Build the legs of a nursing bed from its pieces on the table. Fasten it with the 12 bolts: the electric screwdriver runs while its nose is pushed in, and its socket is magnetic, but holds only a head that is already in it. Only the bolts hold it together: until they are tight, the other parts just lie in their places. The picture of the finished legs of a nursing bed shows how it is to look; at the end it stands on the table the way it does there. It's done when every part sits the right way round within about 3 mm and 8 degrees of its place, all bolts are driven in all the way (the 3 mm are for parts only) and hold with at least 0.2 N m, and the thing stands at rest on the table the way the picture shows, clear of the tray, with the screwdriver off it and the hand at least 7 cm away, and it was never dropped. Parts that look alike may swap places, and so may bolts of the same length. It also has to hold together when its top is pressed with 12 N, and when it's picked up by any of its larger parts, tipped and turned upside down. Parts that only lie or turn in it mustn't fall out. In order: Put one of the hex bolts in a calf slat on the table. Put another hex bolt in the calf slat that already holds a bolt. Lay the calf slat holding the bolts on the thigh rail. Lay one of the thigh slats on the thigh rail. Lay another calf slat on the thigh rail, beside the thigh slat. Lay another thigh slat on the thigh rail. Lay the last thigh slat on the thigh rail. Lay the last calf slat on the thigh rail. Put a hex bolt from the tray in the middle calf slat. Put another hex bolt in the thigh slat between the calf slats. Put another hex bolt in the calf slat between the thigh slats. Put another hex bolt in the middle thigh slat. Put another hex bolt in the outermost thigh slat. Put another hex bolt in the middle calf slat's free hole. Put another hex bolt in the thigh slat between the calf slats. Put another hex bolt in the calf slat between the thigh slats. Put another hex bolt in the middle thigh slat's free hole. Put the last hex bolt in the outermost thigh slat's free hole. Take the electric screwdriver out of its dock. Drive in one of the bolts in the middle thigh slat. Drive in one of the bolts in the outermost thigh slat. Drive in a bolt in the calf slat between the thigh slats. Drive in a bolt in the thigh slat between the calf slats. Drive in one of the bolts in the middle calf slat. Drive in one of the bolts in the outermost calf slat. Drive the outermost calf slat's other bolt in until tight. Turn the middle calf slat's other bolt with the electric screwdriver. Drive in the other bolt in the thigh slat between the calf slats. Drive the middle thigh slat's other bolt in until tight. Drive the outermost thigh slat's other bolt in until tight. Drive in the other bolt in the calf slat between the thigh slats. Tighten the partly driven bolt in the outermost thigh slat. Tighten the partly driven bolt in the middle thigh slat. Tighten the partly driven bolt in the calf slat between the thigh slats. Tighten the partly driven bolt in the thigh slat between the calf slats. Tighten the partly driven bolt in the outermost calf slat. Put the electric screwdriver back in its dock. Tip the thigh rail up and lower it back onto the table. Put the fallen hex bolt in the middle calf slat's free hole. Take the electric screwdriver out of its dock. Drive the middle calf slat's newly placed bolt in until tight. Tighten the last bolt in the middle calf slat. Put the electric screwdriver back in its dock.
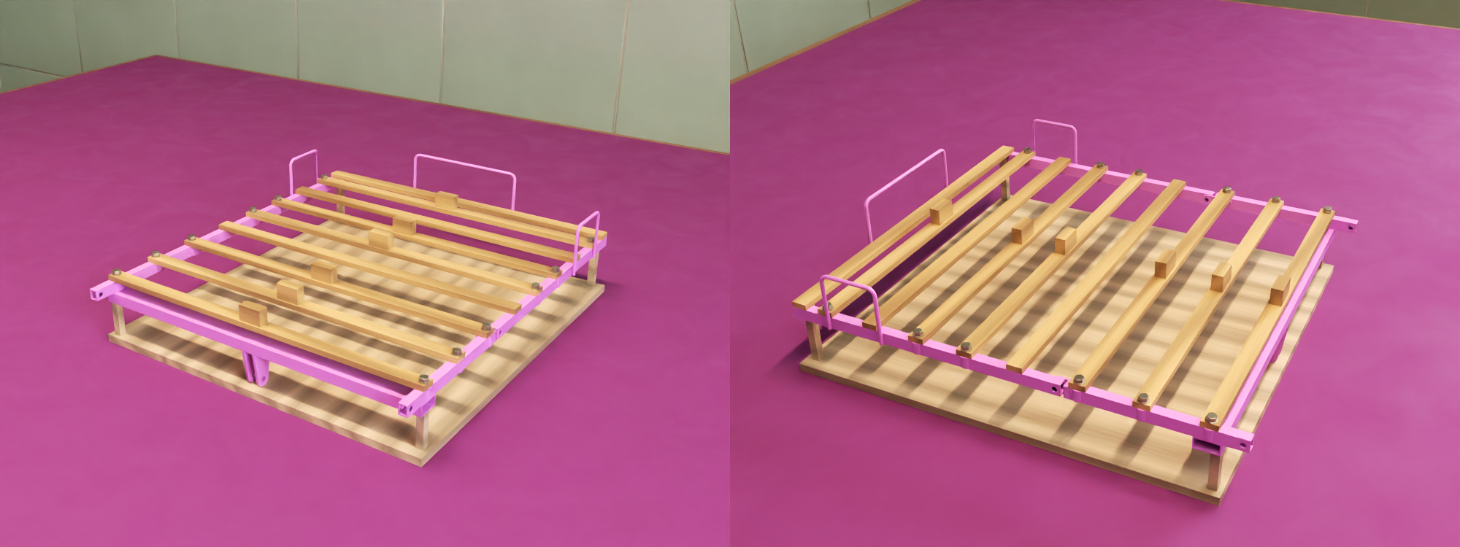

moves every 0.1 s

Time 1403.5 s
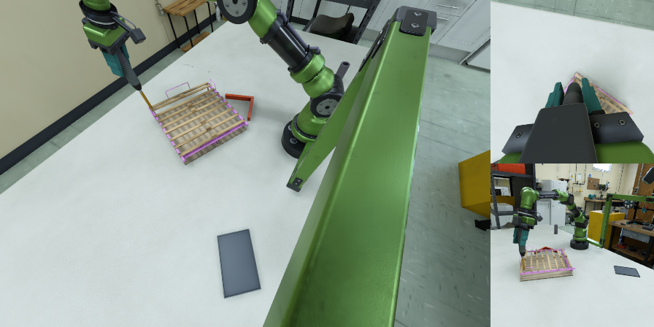C561 R404578377469595506515499599035e498528358

R501497500
hold
hold
hold
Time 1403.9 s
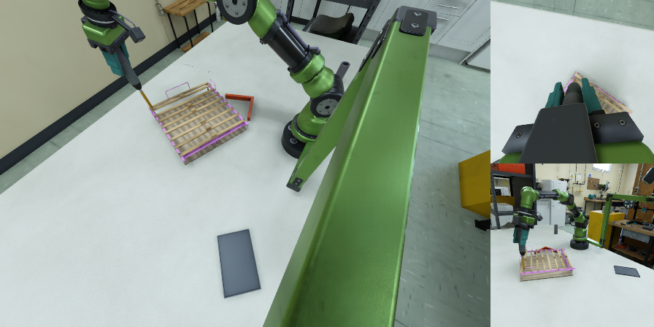C561 R404577377469595506515499599035e498528358

hold
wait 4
R500499500
R499497500500497500500
R498496500500494500500
